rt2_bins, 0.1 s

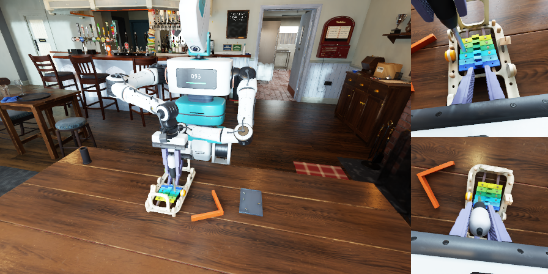R 481 -18 158, -1 0 -100, -1 -100 0, 34. L 421 -47 44, 64 -1 -76, -1 -100 0, 25. Base. Camera 1101 245 644, -88 -18 -45, -20 98 1

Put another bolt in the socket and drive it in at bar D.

0 128 128 128 128 128 128 206 128 128 128 128 128 128 206 128 128 128
